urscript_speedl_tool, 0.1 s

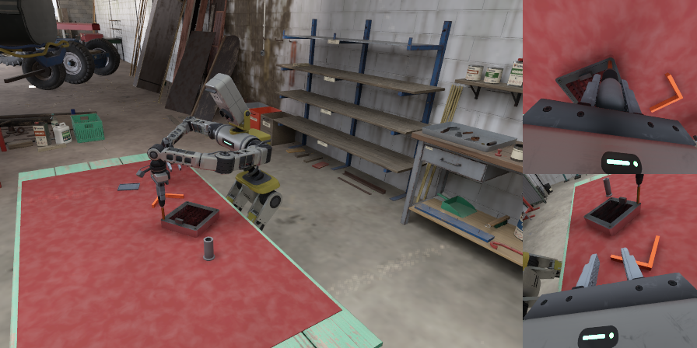R -453 754 1748, 41 40 -82, -90 0 -44, 40. L -429 728 1373, 1 100 0, -53 1 85, 34. Base. Camera 894, 1 40 91, 100 -3 0

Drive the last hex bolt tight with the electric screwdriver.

speedl(in_tool([0.000, 0.000, 0.000, 0.00, 0.00, 0.00]), a=5) # right
rq_move(162) # right
speedl(in_tool([0.000, 0.000, 0.000, 0.00, 0.00, 0.00]), a=5) # left
rq_move(199) # left
set_base([0.000, 0.000, 0.00])
